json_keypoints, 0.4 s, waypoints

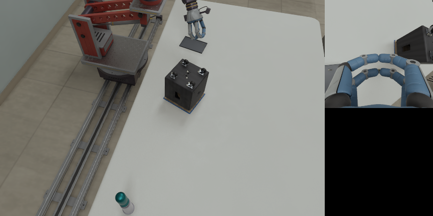R 695 -406 160, 42 -48 -77, -26 -87 41, 0, tips 19 -7 130, 18 7 130, -18 9 131, -18 -9 130. Base. Camera 770 -1397 1001, -15 52 -84, 96 27 0
{"arm": {"points": [644.6, -348.4, 252.0, 697.6, -397.7, 155.8, 692.4, -415.2, 164.0], "thumb": [18.7, -6.6, 129.8], "index": [18.4, 6.7, 129.6], "middle": [-18.4, 8.9, 130.6], "ring": [-18.4, -8.8, 130.5]}, "base": [0.0, 0.0, 0.000]}

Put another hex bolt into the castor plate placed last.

{"arm": {"points": [623.8, -412.9, 258.3, 684.8, -487.9, 186.5, 672.3, -502.0, 193.3], "thumb": [18.7, -6.1, 129.5], "index": [18.4, 4.3, 128.2], "middle": [-18.4, 4.0, 127.7], "ring": [-18.4, -3.9, 127.6]}}
